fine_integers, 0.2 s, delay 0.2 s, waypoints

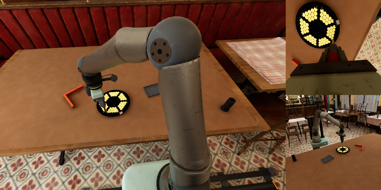R 424 306 124, -1 2 -100, -97 -24 1, 30. Base. Camera 8 141 652, 63 -7 -77, -12 -99 0
42423,30614,12376,-24673,19302,358,3024,0,0,0

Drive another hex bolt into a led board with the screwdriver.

42420,30506,12540,-24731,19223,196,18,0,0,-1
